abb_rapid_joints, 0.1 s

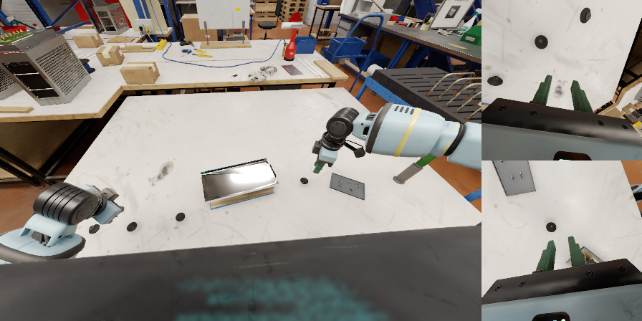R joints 99 54 -104 95 87 -74 -22, 476 -332 173, 0 0 -100, -90 44 0, 26. L joints 9 41 -3 132 21 -101 -15, 376 391 170, 42 25 -87, 53 72 45, 38. Torso joints 502. Base. Camera 112 -6 663, 65 -5 -76, -8 -100 0
T_ROB_R: MoveAbsJ [98.5,54.3,-103.7,95.3,86.7,-74.2,-22.3], vmax, fine, tool0;
T_ROB_R: g_MoveTo 25.6;
T_ROB_L: MoveAbsJ [8.8,41.4,-2.9,132.4,21.2,-100.9,-15.4], vmax, fine, tool0;
T_ROB_L: g_MoveTo 37.8;
Set_torso [501.8];
Set_base [0.0,0.0,0.0];

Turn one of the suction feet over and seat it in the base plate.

T_ROB_L: MoveAbsJ [7.8,43.8,5.3,125.5,31.3,-100.9,-18.6], vmax, fine, tool0;
Set_base [0.0,0.2,0.0];
